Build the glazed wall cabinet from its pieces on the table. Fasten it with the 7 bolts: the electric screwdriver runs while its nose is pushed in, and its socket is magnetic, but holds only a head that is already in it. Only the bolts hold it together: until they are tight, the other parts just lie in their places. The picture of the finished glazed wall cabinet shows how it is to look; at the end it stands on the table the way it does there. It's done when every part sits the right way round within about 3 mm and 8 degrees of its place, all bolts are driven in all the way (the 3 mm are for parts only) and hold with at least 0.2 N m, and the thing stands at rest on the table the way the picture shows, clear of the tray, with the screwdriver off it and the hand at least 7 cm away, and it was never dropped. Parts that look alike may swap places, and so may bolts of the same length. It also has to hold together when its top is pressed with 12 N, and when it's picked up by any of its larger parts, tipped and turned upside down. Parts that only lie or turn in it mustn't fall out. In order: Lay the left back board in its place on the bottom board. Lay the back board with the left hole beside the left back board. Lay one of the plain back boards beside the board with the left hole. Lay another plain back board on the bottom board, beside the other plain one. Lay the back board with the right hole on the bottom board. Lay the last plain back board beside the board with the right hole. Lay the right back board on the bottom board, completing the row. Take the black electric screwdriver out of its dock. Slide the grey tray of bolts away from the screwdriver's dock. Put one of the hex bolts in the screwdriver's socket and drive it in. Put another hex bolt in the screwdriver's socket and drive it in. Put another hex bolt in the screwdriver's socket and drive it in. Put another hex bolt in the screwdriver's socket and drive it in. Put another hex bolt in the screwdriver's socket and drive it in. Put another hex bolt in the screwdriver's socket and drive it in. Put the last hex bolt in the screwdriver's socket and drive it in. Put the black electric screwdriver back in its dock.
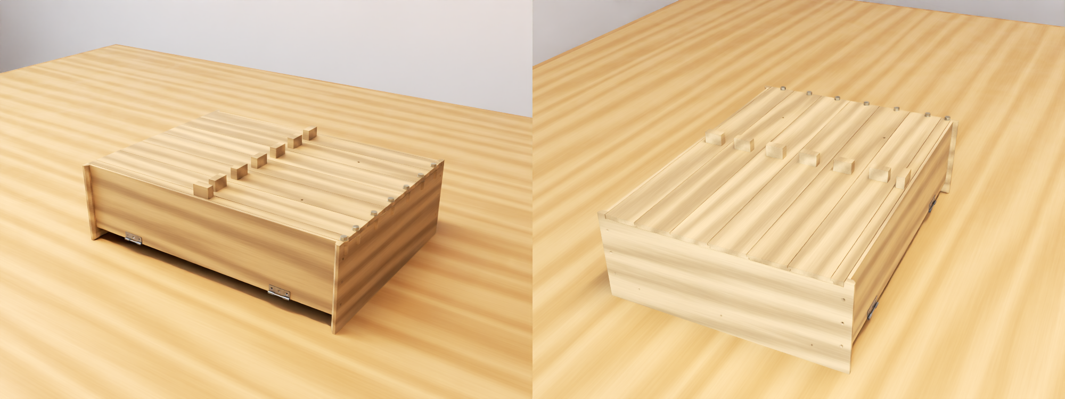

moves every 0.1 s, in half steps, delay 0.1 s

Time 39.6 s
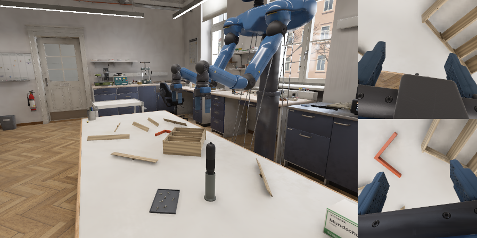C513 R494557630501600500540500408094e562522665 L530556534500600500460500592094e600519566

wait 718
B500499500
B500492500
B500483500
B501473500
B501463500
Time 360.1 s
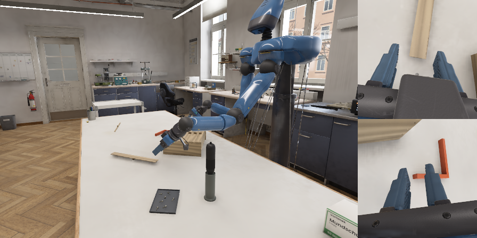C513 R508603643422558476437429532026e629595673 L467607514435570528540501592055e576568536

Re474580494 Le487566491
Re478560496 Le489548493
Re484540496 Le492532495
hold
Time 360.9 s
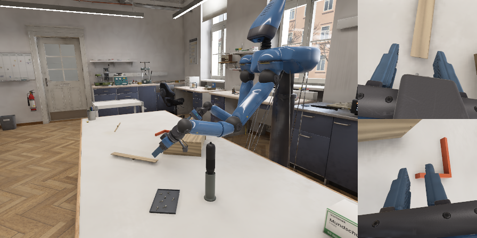C513 R509604643422557476438429532026e625605672 L466608514436571529541500591055e574576535

hold
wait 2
L500500502
L499500512
L498500522
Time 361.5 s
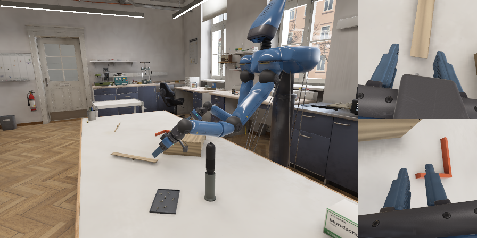C513 R509604643422557476438429532026e625605672 L466609515436571529541500591055e574577535

L498502518
L497500508
hold
hold
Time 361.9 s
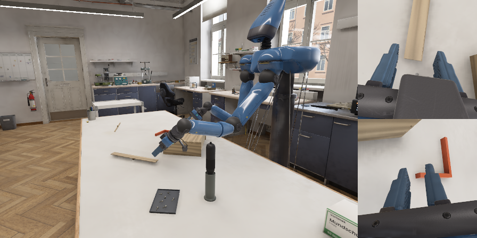C513 R509604643422557476438429532026e625605672 L466609517436571529541500591055e574577537

hold
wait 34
L496508502
L488524503
L484536504
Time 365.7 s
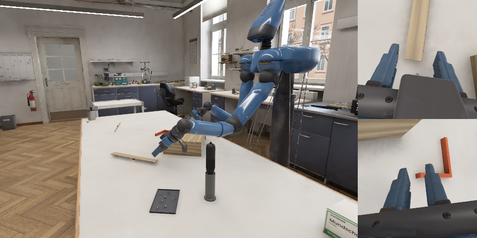C513 R509604643422557476438429532026e625605672 L465610518436571529541500591055e573577537

L482538504
L484534504
L485524507
L487516507
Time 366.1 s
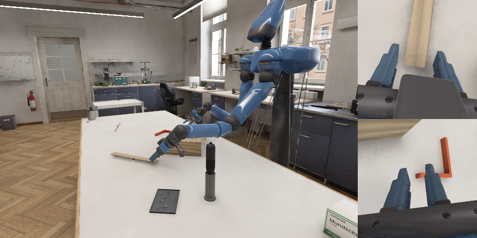C513 R509604643422557476438429532026e625605672 L461618518436571529541500591055e570574536

L487514505
L492510503
hold
hold
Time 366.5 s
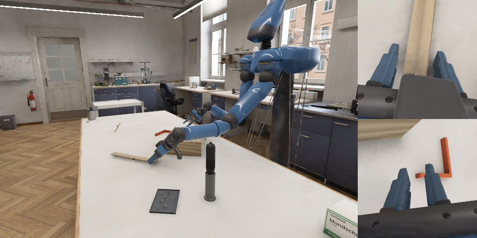C513 R509604643422557476438429532026e625605672 L459621520436571529541500591055e569572536

L502500500500500500460
L500500500500500500460
L500500500500500500460
hold
L500500500500500500460
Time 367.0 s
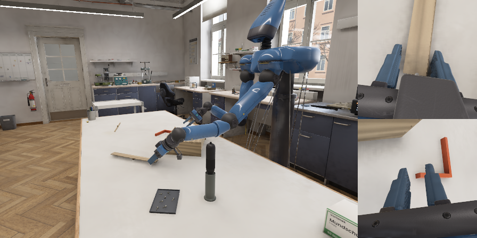C513 R509604643422557476438429532026e625605672 L459621520436571529541500591036e569572536

hold
L500494500
L500476500
L502456500
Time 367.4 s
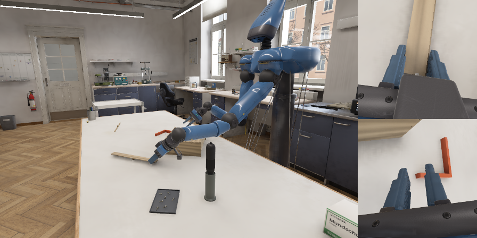C513 R509604643422557476438429532026e625605672 L459620519436571529541500591035e569572536

L502446500
L502452500
L500470500
hold
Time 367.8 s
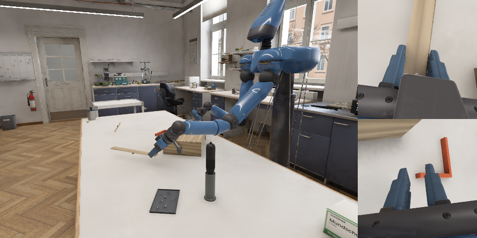C513 R509604643422557476438429532026e625605672 L459610520436571529541500591035e569572537

hold
hold
hold
hold
R500496500 L502496500
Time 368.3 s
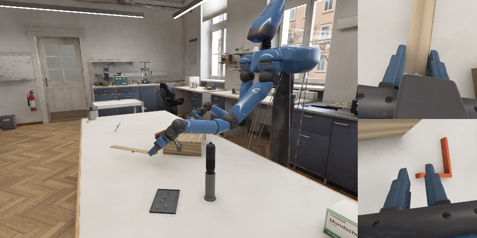C513 R509604643422557476438429532026e625605672 L459610520436571529541500591035e569572537

R500488500e500488500 L502488500e500488500
R500474500e502472500 L500474500e500472500
R502462500e502460500 L500460500e500460500
R502454500e502452500 L502452502e500452500
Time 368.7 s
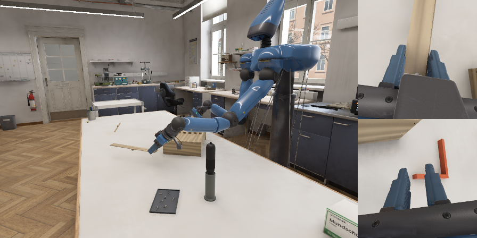C513 R509599643422557476438429532026e625600672 L459604519436571529541500591035e569567537

R500444500e500442500 L502444502e500444500
R500436500e502434500 L500438500e500434500
R500432500e504424500 L500432500e502426500
R500432500e508414501 L502430500e504418500
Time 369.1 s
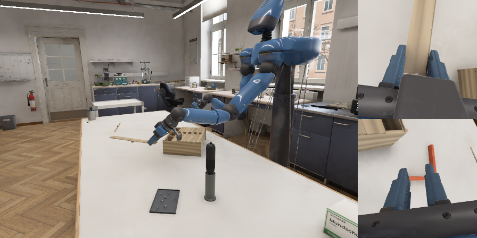C513 R509585643421557476438428532026e624590672 L459591520436571530542500591035e568556536

R500434500e512406503 L502434500e506412503
R500438500e516402504 L502438500e508410503
R500444500e520400504 L502444500e510410505
R500452500e522402504 L504454502e512416505
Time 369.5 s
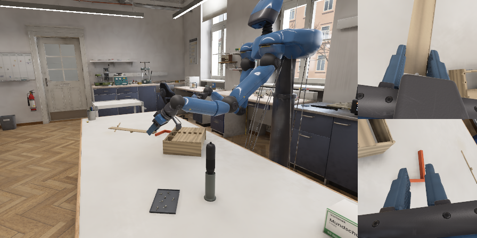C513 R509572643421557476438428532026e623579672 L459577519437572530542499591035e568545536

R498464500e524410504 L504466502e511424507
R498478500e524424504 L504478502e511438507
Re522444504 Le510454505
Re516462504 Le508472505
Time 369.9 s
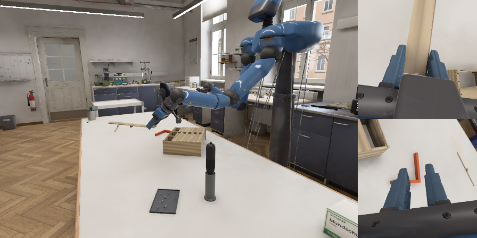C513 R509567643422557476438429532026e624570672 L459572520436571530542500591035e569536536

hold
hold
hold
hold
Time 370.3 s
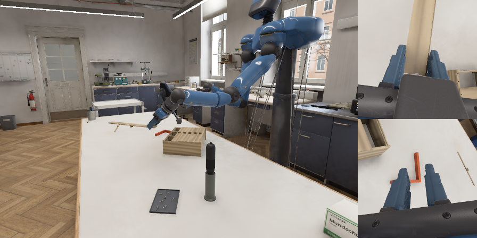C513 R509567643422557476438429532026e626567672 L459572520436571529541500591035e569535537

hold
B500499506
B501497519
B502493535
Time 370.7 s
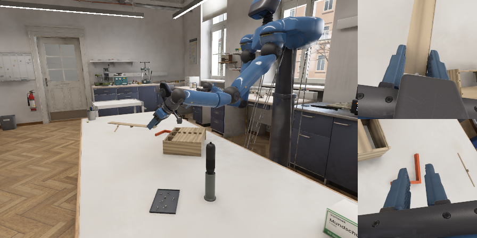C513 R508567640422557474437429531026e624567672 L462572515435571527539500592035e571535535

R500498500 L500498498 B504491548
B504489559
B505488566
B505487569
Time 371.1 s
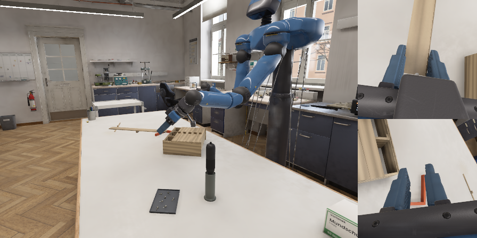C513 R505567619428557461433429519026e614567671 L481572488432571516523500597035e585534527

B505488568
B504489564
B504490555
B503492542
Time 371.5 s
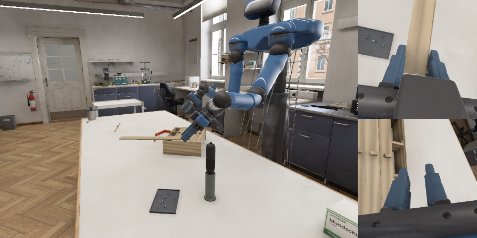C513 R506567596437557448430429506026e603567667 L507572462430571503504500600035e602535520

B502495528
B500498513
hold
hold
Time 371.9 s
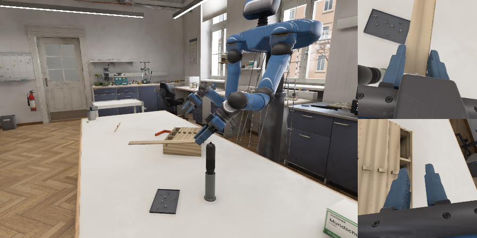C513 R507567589440557445430429502026e600567666 L515572457430571499499500600035e607535519

hold
hold
hold
hold
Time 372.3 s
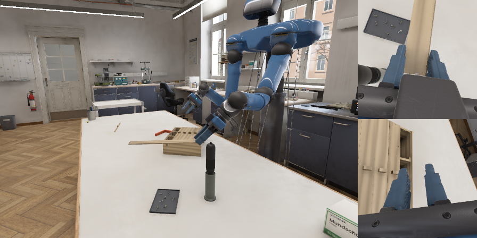C513 R507567589440557445430429503026e600567666 L515572457430571499499500600035e607535519

hold
hold
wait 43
R500498496498498500500 L501498506504500502500
R498490480494490497500 L506496527513502507500
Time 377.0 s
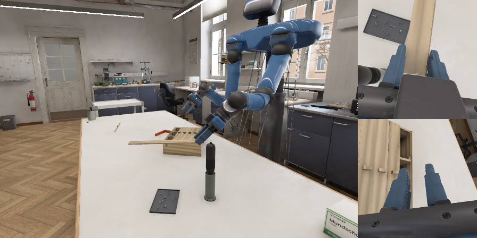C513 R507567589440557445430429503026e600567666 L515572457430571499499500600035e607535519

R496480457486480495500 L509492551527506513500
R494470433481470490500 L511488577542508522500
R492462415475462488500 L511484597554510527500
R493458409473460487500 L514484606559512530500
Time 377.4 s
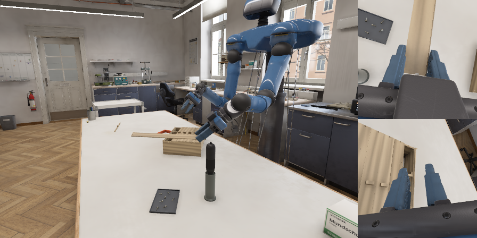C513 R506562578454553429426433498026e590565660 L517570470422560518504476597035e613542523

R495456409473460489500 L518482604559512530500
R495456409473458487500 L518482602559512530500
R494454411471458487500 L517480600559512530500
R496450413471458487500 L517480598559512530500
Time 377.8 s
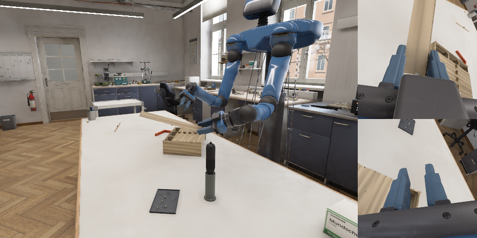C513 R504552558483539409422438488026e574558650 L521566492415528545520439577035e620551531

R496450417473458487500 L519482596559512530500
R492450419473460489500 L523482597559512530500
R491456425475464490500 L525482597559512530500
R495466443481472492500 L525478593559512530500
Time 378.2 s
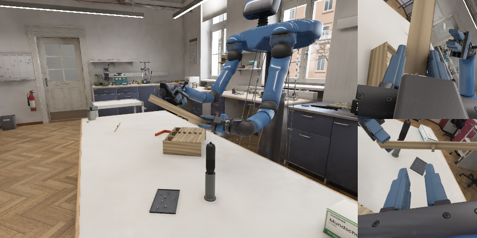C513 R502542540515519403422441476026e557545638 L525562513417487555541419542035e625558543

R499480464488482495500 L524478585554510527500
R502492484494492497500 L520484564540508522500
R502496496 L514492542527506515500
L508496521513504507500
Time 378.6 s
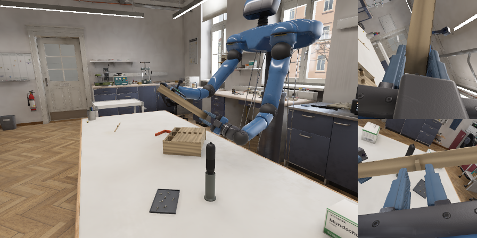C513 R502538533527511404423442472026e552538634 L530559529426454550557419510035e629562553

hold
L500500500500500500500
hold
hold
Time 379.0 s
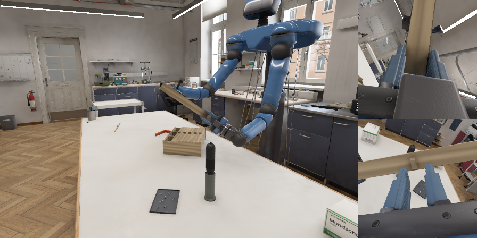C513 R502538533527511404423442472026e552538634 L530559530427452549558419507035e629563553

hold
hold
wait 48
R505502494
R510506483
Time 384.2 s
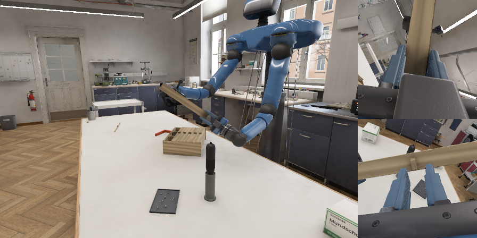C513 R502538532526511404423442472026e553538634 L530559530427452549558419507035e629563553

R513510473498498500500
R513510469
R513508471498500500500
R512506477
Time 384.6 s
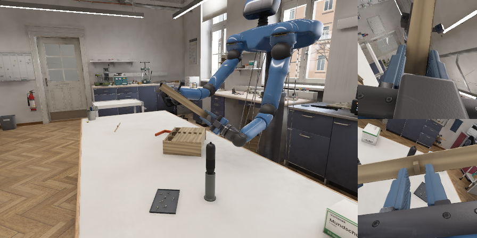C513 R505541526527509404423442472026e553536631 L530559530427452549558419507035e629563553

R508504483
R504500484
R503500488
hold
